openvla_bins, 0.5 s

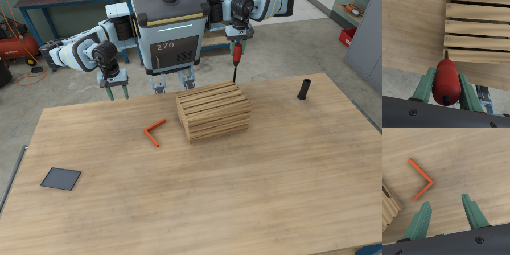R -307 -131 1056, 4 68 73, -99 14 -7, 52. L 211 -345 1135, 4 69 73, -99 13 -7, 37. Base. Camera 931, -4 -68 -73

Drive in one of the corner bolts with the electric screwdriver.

128 128 128 128 128 128 120 129 129 129 128 128 128 63 128 128 128
